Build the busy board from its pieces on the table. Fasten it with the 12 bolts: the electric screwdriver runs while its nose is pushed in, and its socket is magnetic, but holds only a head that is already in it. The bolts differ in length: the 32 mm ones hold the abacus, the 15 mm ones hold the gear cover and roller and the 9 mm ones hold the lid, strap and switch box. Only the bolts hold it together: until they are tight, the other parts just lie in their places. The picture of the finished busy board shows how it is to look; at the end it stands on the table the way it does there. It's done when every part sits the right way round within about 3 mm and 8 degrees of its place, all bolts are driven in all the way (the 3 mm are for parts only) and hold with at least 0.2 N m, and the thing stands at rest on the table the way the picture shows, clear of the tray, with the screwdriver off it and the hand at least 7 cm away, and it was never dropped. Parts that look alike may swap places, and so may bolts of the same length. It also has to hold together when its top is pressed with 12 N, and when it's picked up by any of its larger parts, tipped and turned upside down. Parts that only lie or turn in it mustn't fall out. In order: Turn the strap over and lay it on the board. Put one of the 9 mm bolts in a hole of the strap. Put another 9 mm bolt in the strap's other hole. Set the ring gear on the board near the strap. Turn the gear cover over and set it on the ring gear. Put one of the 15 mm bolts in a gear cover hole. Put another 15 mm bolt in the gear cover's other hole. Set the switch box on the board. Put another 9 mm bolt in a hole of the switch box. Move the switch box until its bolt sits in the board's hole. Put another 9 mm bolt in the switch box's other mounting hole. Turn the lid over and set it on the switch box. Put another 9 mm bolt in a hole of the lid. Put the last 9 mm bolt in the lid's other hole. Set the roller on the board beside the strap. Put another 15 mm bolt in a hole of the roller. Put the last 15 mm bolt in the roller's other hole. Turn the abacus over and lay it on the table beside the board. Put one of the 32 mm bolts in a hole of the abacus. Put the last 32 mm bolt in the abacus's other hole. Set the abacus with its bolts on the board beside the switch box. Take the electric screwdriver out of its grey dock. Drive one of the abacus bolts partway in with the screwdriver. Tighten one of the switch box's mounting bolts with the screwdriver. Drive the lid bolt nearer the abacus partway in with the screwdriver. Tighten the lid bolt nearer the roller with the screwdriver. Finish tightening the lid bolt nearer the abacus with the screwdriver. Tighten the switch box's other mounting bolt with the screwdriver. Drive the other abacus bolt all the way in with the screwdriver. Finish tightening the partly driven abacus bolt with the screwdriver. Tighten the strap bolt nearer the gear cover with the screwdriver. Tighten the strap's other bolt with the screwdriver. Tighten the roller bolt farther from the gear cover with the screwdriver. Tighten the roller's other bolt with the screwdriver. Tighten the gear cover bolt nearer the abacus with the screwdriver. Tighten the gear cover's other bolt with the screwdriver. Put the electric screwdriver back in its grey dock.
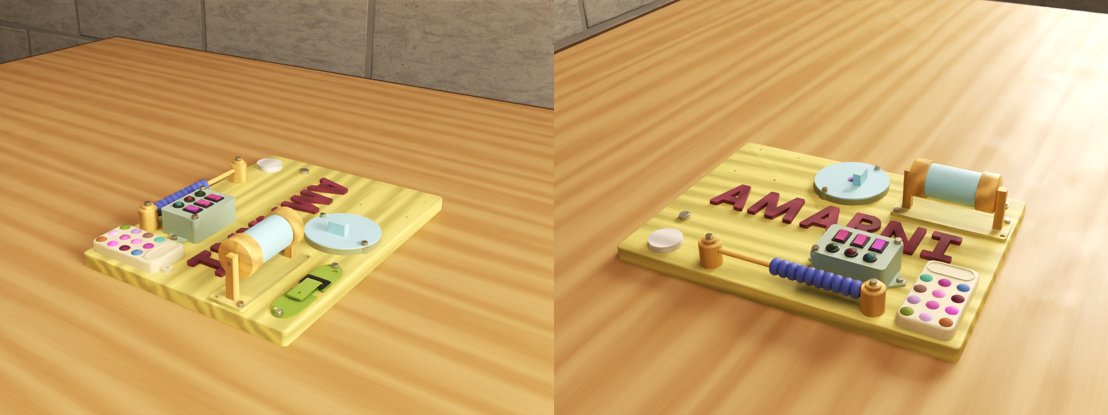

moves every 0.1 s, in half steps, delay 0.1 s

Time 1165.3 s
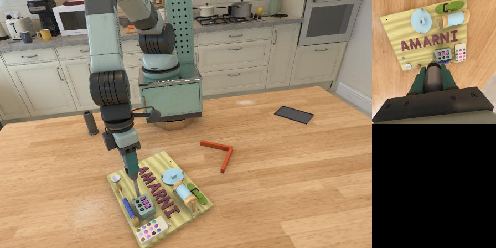C533 R455604366499600499554500416034e451484421

R500508500
hold
R499506503
hold
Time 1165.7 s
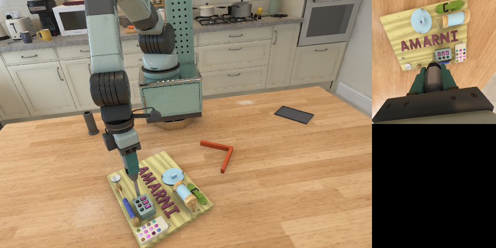C533 R455604366499600500554500416034e451484420

R499506503
R500508500
hold
hold
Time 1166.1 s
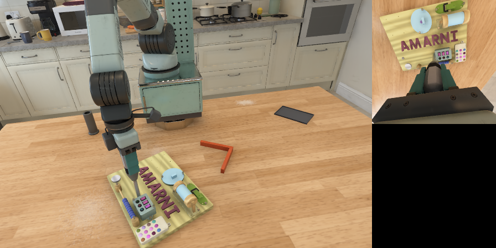C533 R455604366499600500554500416034e451485420

hold
R499508503
hold
hold
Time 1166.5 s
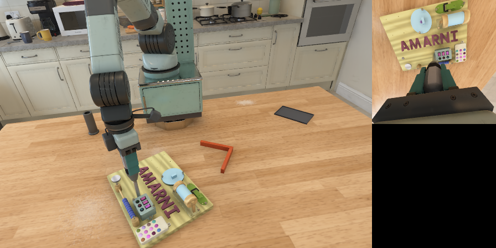C533 R455605366499600499554500416034e451485420

hold
hold
hold
R500508500
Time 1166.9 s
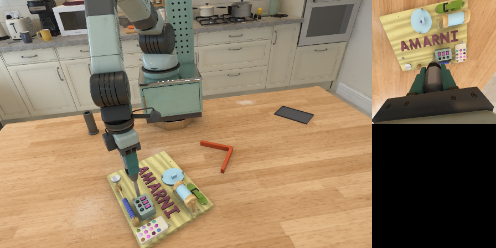C533 R455605366499600499554500416034e451485420

hold
hold
hold
R501506502
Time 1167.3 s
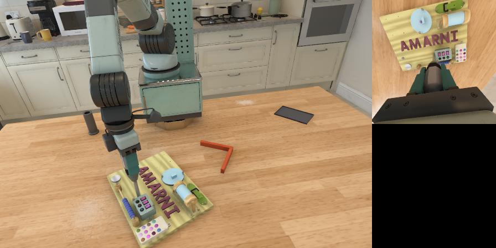C533 R455605366499600500554500416034e451485420

hold
hold
hold
hold
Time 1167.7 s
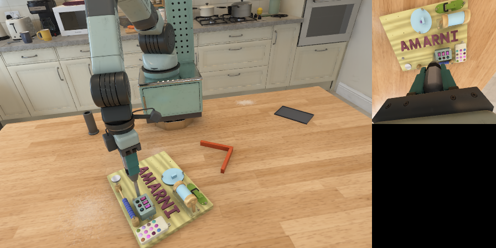C533 R455605366499600500554500416034e451485420

hold
hold
R500508500
hold
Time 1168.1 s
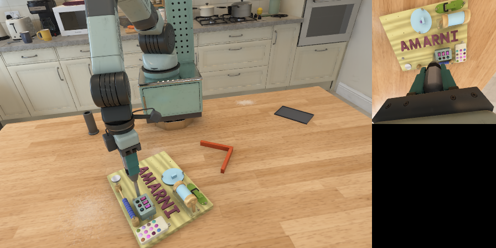C533 R455605366499600500554500416034e451485420

hold
hold
R501506502
hold
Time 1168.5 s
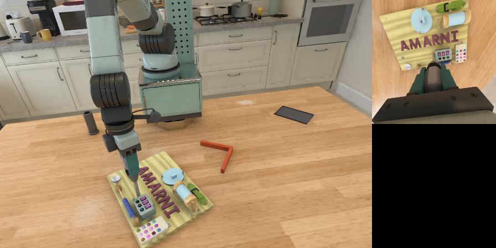C533 R455605366499600500554500416034e451485420

hold
hold
hold
hold
hold
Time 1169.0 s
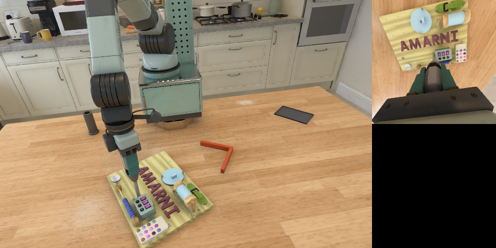C533 R455605366499600500554500416034e451485420

hold
hold
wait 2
R500492500500498500500
R497458499500490500500
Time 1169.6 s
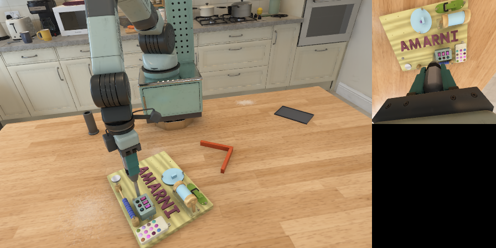C533 R455605366499600500554500416034e451485420

R496440500500486500500
R496454497
R500484500
hold
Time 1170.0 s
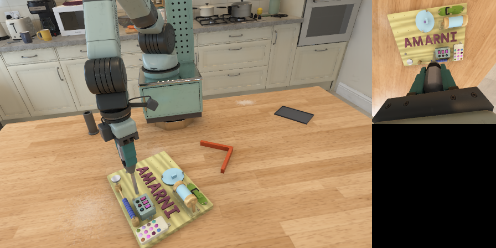C533 R454596366499600500559500420034e450481424

R500498500
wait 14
R499496498
R495490494500502500500
R492484489500506500500
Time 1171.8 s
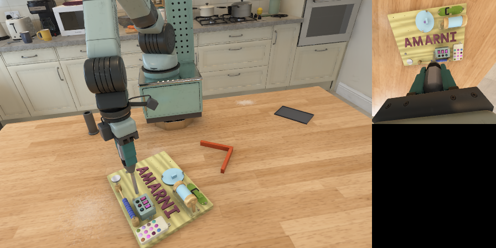C533 R454596366499600500559500419034e450481424

R488476481500508500500
R486476478500510500500
R488486481500508500500
R492496489
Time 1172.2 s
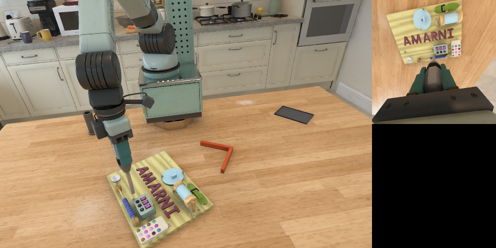C533 R452592362499600500554500416034e450481424

hold
hold
hold
hold
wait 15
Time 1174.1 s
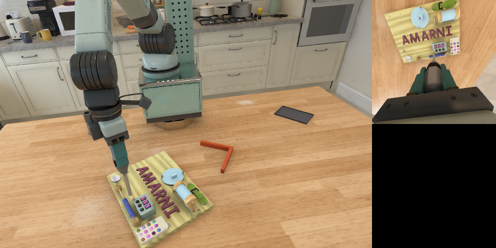C533 R451592361499600500554500416034e450481424

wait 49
R500500500
R502504499
R503508501
R504510503
R504510503
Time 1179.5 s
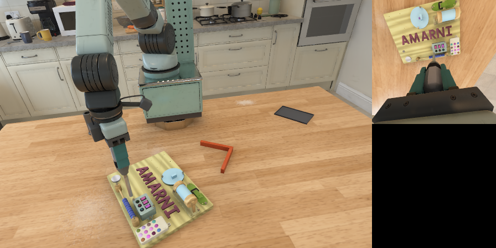C533 R451594361499600500554500416034e450482423

R504512503
R501512502
R500510500
R501508497
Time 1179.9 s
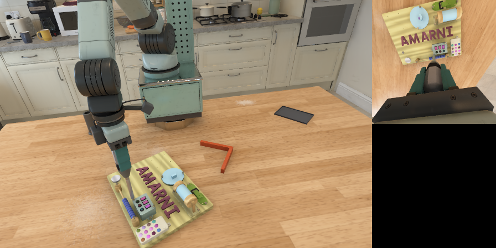C533 R452597362499600500554500416034e450483422

R502506499
R500504500
hold
R501506502
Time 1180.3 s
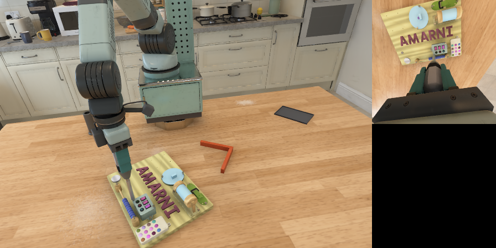C533 R452597361499600500554500416034e450484421

R501508502
R501510502
R499512503
R499512503
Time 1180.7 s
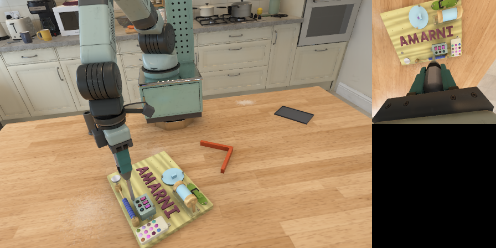C533 R452598361499600500554500416034e450484421

hold
R500508504500502500500
hold
R499508503
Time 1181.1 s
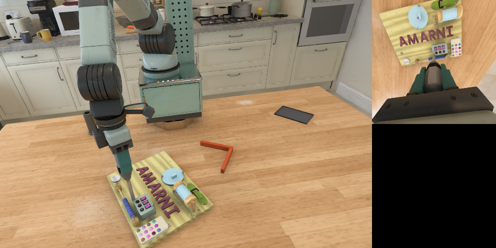C533 R452599362499600499553499415034e450484421

hold
hold
hold
R498508501
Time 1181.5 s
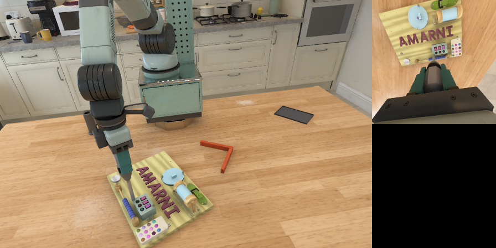C533 R452599362499600499553500415034e450484421

hold
hold
R501506502
hold
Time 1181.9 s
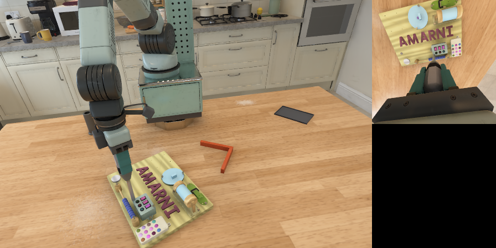C533 R452599362500600499553500415034e450484421

hold
R500506500
R500500500
R500494500e490500503
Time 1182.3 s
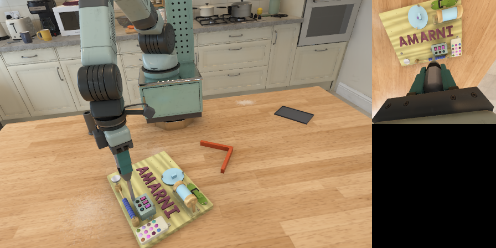C533 R452599361499600500553500415034e450484421

R499494503
hold
hold
hold
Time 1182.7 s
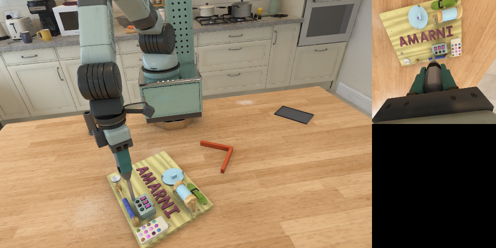C533 R452598362499600499553499415034e449484422

hold
R500498500
hold
hold
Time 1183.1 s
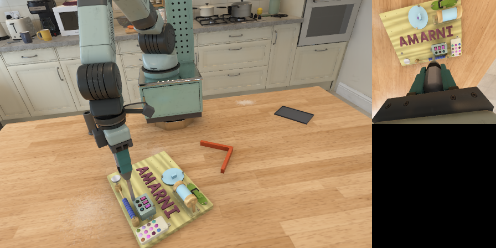C533 R452598362499600499553500415034e449484422

hold
hold
R500494500
R500474500502494499500
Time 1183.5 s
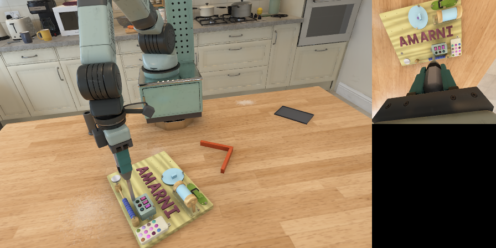C533 R452598362499600499553500415034e449484422

R500450500502488499500
R500456500500490500500
hold
hold
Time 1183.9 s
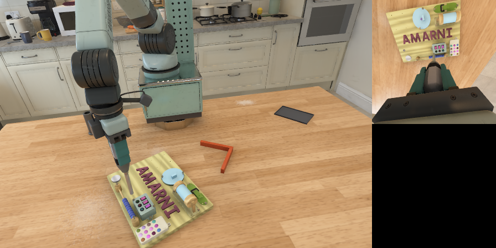C533 R452591362500600499558500418034e449481425

R500498500
hold
hold
hold
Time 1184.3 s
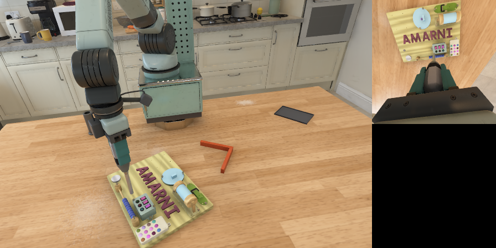C533 R452591362500600500558500418034e449481425

hold
hold
hold
hold
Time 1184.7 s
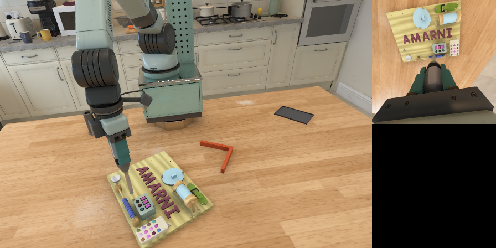C533 R452591362500600500558500418034e449481425

hold
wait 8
R505498497
R516500492500502500500
R531500486
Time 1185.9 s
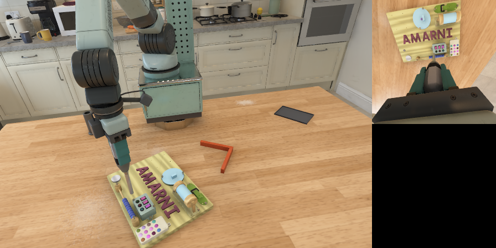C533 R453591361500600499558500418034e450481424

R543500478500504500500
R551498473498506501500
R554498474498506501500
R545498479500504500500
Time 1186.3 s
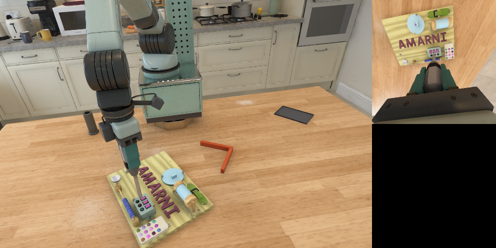C533 R462592357499600499555500416034e455483421

R528502488
R511504494500502500500
hold
hold
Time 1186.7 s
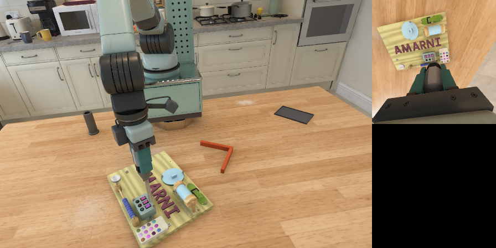C533 R467592354499600499553500415034e457484419

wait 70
R503502501
R503506501
R504508503
R504508503
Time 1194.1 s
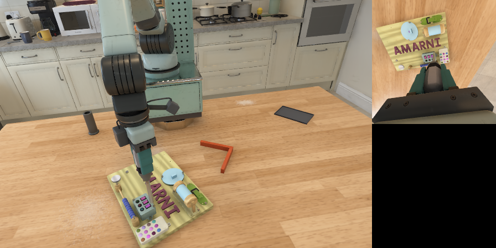C533 R467593355499600499553500415034e458485419

R504510503
R502510504
R502508504
R501506502
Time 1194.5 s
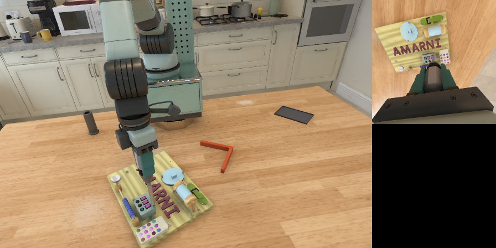C533 R468596355499600499553500415034e458486418

R499506498
R501504497
R501502497
R499504498
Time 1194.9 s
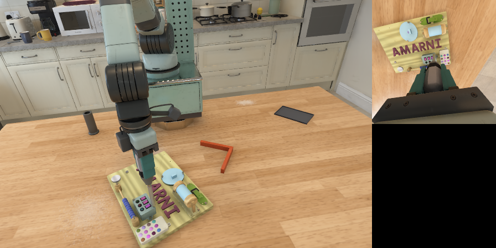C533 R468597355499600499553500415034e458486417

R497506499
R498508501
R500508500
R500510500
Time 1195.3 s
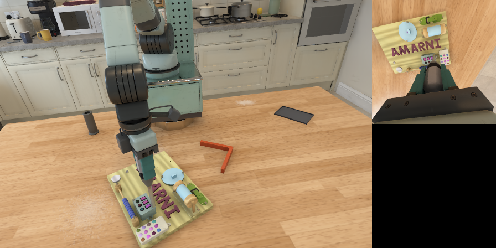C533 R468598355499600499553499415034e458487417

hold
hold
hold
R499506503
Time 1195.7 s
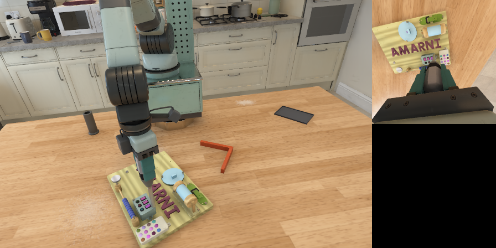C533 R468598355499600499553500415034e458487417

hold
hold
R500508500
hold
